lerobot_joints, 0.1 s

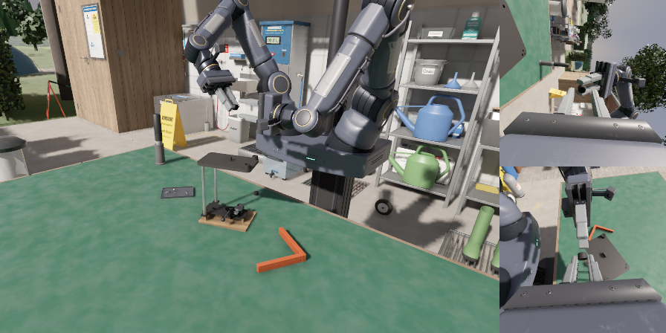R joints 25 16 27 111 22 57 -101, 400 -105 335, -1 71 -71, 100 0 -1, 17. L joints -7 41 -4 116 87 72 -66, 404 -54 335, 0 -100 0, 0 0 100, 32. Torso joints 565. Base. Camera 1045 528 501, -70 -61 -37, -66 75 3
{"right_j1.pos": 24.6, "right_j2.pos": 15.5, "right_j3.pos": 26.7, "right_j4.pos": 110.6, "right_j5.pos": 21.7, "right_j6.pos": 57.0, "right_j7.pos": -100.8, "right_grip.pos": 16, "left_j1.pos": -7.1, "left_j2.pos": 40.6, "left_j3.pos": -4.0, "left_j4.pos": 116.2, "left_j5.pos": 86.5, "left_j6.pos": 72.4, "left_j7.pos": -65.6, "left_grip.pos": 29, "t1.pos": 565.1, "forward.pos": 0.0, "left.pos": 0.0, "turn_left.pos": 0.0}

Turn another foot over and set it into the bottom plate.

{"right_j1.pos": 24.6, "right_j2.pos": 15.5, "right_j3.pos": 26.7, "right_j4.pos": 110.6, "right_j5.pos": 21.7, "right_j6.pos": 57.0, "right_j7.pos": -100.8, "right_grip.pos": 0, "left_j1.pos": -7.5, "left_j2.pos": 40.8, "left_j3.pos": -3.7, "left_j4.pos": 116.3, "left_j5.pos": 87.1, "left_j6.pos": 72.0, "left_j7.pos": -65.8, "left_grip.pos": 29, "t1.pos": 565.1, "forward.pos": 0.0, "left.pos": 0.0, "turn_left.pos": 0.0}
